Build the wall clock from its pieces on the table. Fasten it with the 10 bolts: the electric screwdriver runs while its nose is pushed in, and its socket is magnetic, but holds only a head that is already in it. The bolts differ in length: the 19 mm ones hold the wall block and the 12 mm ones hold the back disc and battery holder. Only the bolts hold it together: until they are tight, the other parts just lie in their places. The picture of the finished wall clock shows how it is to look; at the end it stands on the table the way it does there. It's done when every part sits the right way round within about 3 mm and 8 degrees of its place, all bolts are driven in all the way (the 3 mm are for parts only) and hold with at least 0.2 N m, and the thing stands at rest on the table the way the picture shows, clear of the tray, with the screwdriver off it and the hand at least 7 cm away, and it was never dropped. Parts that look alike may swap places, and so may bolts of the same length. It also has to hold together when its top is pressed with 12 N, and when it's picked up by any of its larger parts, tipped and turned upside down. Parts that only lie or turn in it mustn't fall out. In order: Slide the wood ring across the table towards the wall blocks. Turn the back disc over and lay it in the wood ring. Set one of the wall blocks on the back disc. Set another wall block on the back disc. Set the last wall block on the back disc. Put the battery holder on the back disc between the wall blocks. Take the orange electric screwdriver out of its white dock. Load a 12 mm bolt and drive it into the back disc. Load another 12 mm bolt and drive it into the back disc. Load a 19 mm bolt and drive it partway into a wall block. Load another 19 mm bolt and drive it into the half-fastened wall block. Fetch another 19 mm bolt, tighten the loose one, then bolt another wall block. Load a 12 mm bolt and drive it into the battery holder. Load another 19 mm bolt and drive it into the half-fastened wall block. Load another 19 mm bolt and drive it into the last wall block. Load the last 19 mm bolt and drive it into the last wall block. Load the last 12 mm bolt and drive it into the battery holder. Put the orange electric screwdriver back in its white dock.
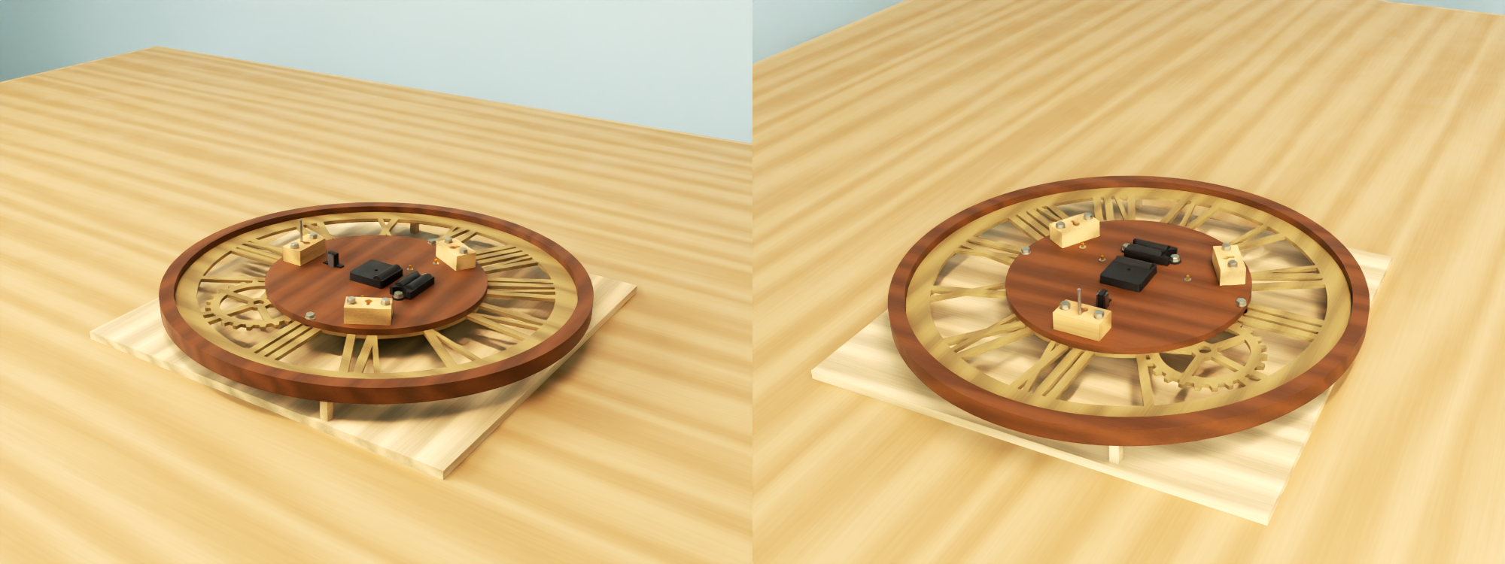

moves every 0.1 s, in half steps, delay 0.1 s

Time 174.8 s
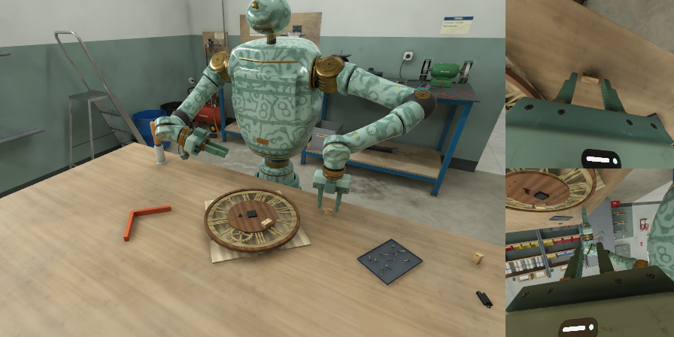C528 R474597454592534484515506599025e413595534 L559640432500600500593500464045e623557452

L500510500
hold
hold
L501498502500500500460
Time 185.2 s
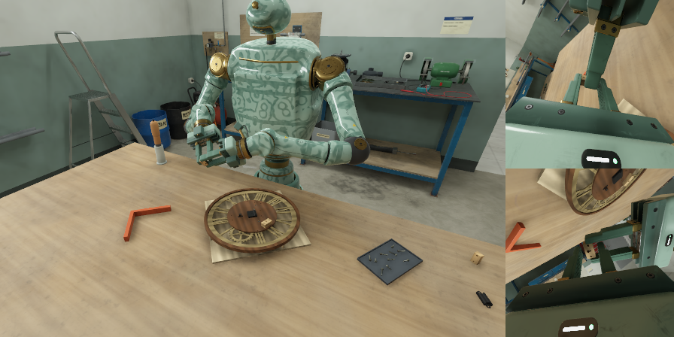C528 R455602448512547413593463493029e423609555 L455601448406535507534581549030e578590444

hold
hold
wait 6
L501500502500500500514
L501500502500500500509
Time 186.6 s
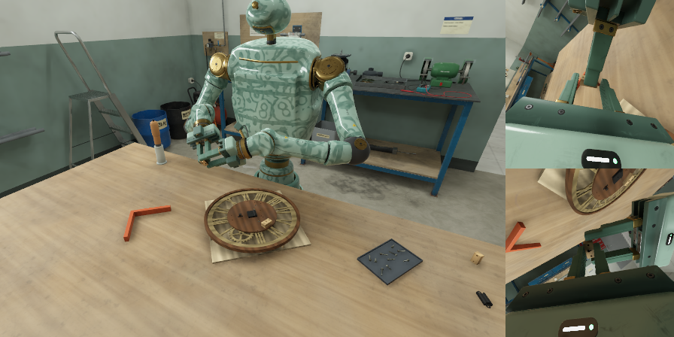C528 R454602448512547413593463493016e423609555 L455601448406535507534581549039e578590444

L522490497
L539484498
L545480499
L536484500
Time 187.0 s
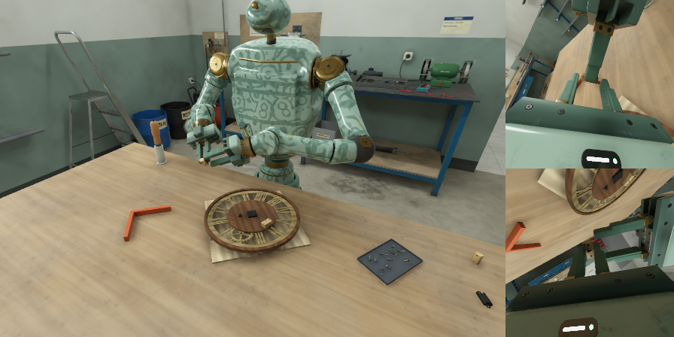C528 R454602448512547413593463493016e423609555 L461599447406535507533581549039e585588443

R501500502 L522492500
hold
L503498501
hold
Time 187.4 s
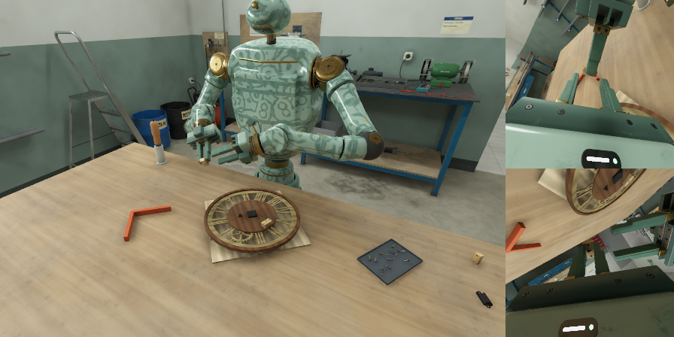C528 R455602448512547413593463493016e423609555 L465597447406535507534581549039e588586443

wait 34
B500502500
B500510500
B500521500
B500532500
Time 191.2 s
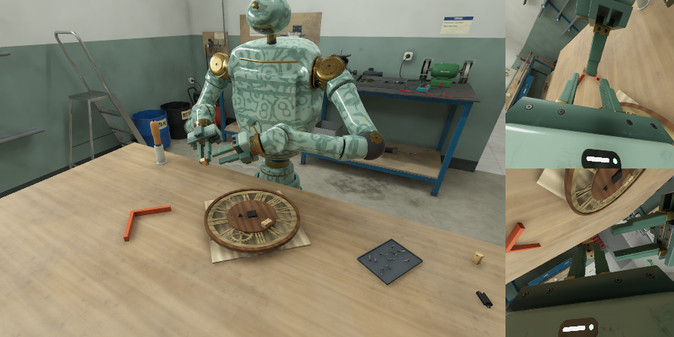C528 R457602447513547413593463493016e427609553 L467597446407535507534581548039e592586441

B499541499
B499547499
B499551499
B500553500
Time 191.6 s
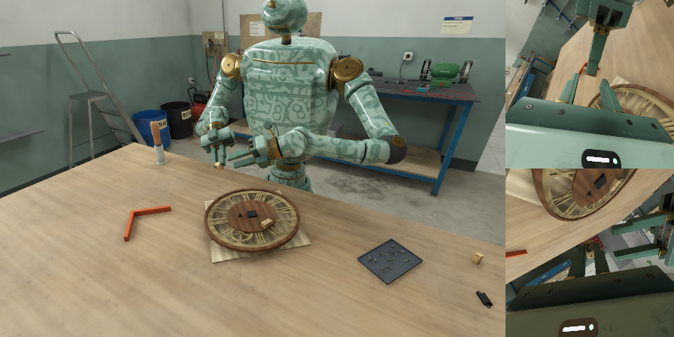C528 R473602438512547413593463493016e444609544 L483597437406535507534581549039e609586431

B500553500
B499549499
B499542499
B500533500
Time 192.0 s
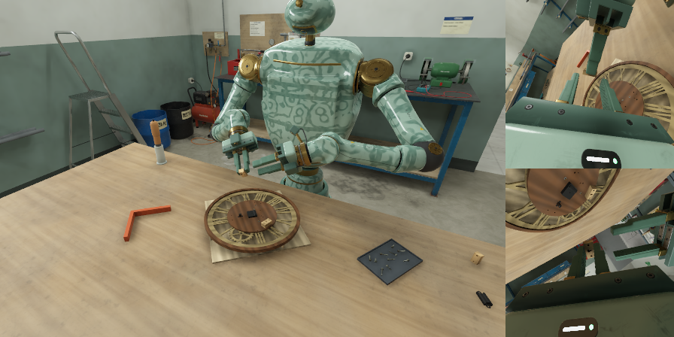C528 R492602427512547413593463493016e462609533 L503597426406534508534581549039e627586421

B500522500
B500511500
hold
hold
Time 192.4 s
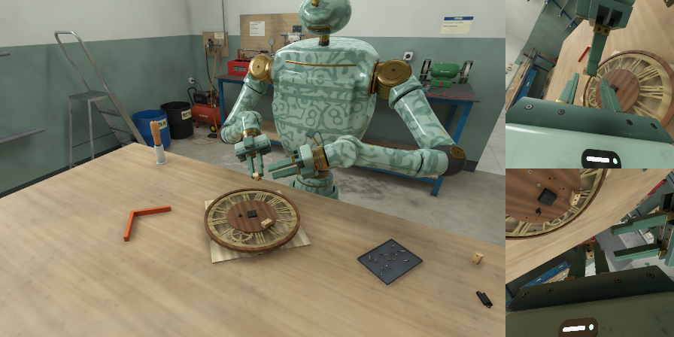C528 R499602423512547413593463493016e468609530 L509597422406534508534581549039e632586418

hold
hold
hold
hold
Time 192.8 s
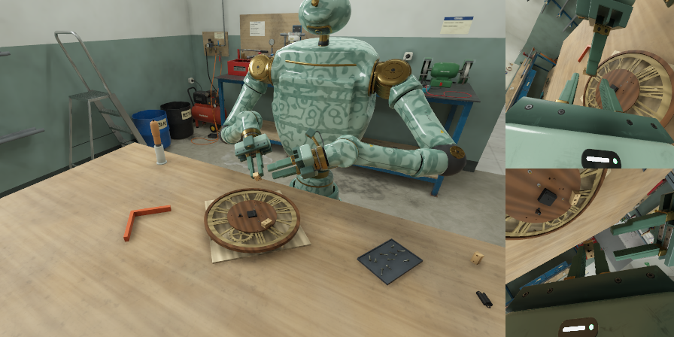C528 R499602423512547413593463493016e468609530 L509597422406535508534581549039e632586418

hold
hold
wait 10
R499502503503498505500 L512500497497502495500
R501506504508494512500 L526502492492502488500
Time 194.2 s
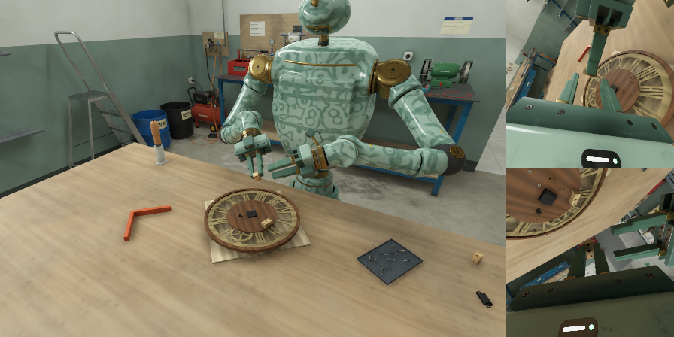C528 R499602423512548413593463493016e467609530 L509597422407535508534581548039e633585418

R502510506512488521500 L546504486486506478500
R501516509517482529500 L566508480478510467500
R501522512524474537500 L584510471474514457500
R500524514529468540500 L599512465472518451500
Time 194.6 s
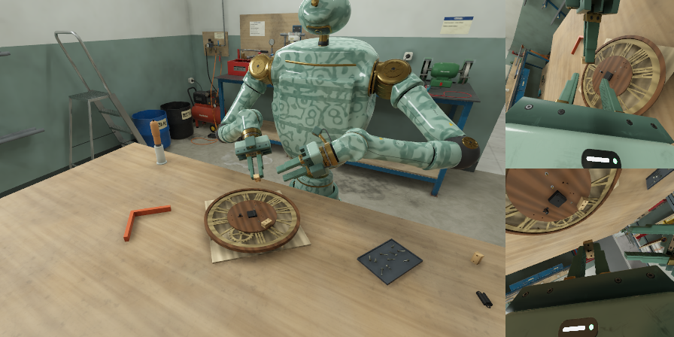C528 R499605424511556418597478498016e464606527 L519598419413549507548579538039e638577415

R498524516531466542500 L608512464472522447500
R498524516531464542500 L612510466473526446500
R501522516530460538500 L612510466476528446500
R501522516532458534500 L612510466479530447500
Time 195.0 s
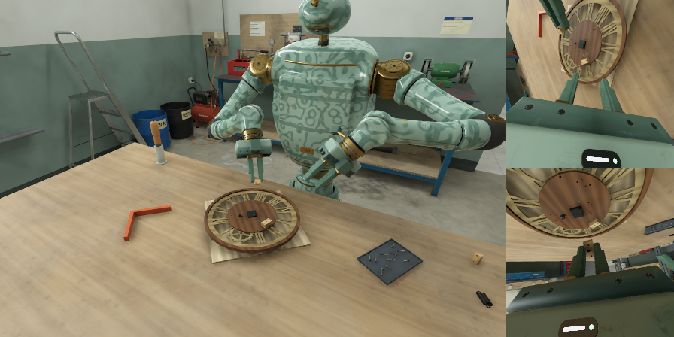C528 R499611428509578438596510526016e456596515 L544601411442582504581557510039e648559412

R499522517533456531500 L611508464482530445500
R499520517532454529500 L609506461485530445500
R499520517531454525500 L598504466488530450500
R499520517532452522500 L586502474493526457500
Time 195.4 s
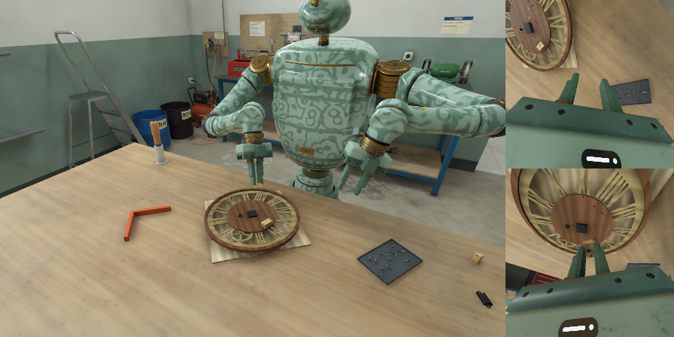C528 R498616431506592460578520560016e454588506 L567603403478598501596522485039e651552412

R501520519534452518500 L564500481495518467500
R499520517533452517500e509476460 L542500487497512478500
R501522516531454513500 L520500494499506488500
R500524514527460508500 L507498500499502496500
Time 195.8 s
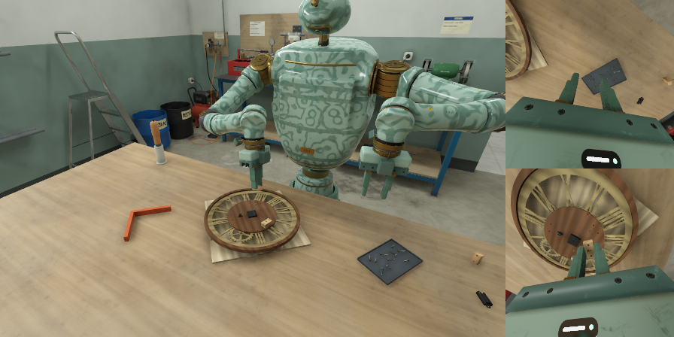C528 R499621435503599486548511587016e455583498 L578603399498600500596502473039e651550412

R499524510519472504500
R500524507511482502500
R501518504506490501500
R501512502 L500500500
